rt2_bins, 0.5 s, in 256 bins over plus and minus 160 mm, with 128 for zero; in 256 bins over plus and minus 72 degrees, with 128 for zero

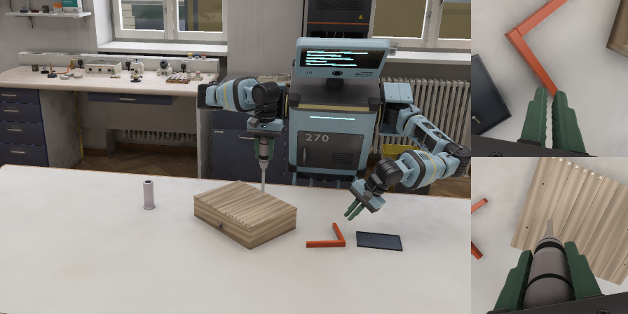R 529 -225 1051, 3 0 -100, -9 -100 0, 32. L 514 72 847, -9 -51 -86, -52 -71 48, 8. Base. Camera 2054 -68 1643, -92 -15 -37, -17 99 1

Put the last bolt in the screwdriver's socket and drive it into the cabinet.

0 109 35 113 128 128 128 255 111 177 97 180 128 184 235 128 128 128
